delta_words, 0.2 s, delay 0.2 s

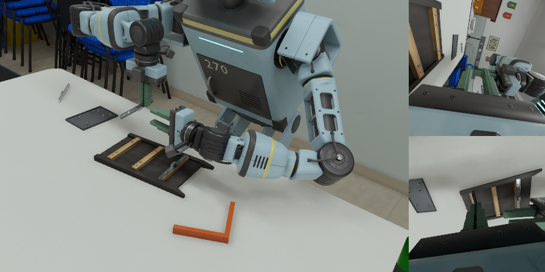R -130 549 1130, -1 100 1, 85 1 -53, 3. L -93 557 1052, -78 1 62, -1 -100 1, 26. Base. Camera 1461, 4 50 87, 100 -8 0

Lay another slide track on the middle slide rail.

R right 15 near 13 cw 6 close 3 L left 4 down 1 away 2 tipaway 1 tipleft 1 B500500500
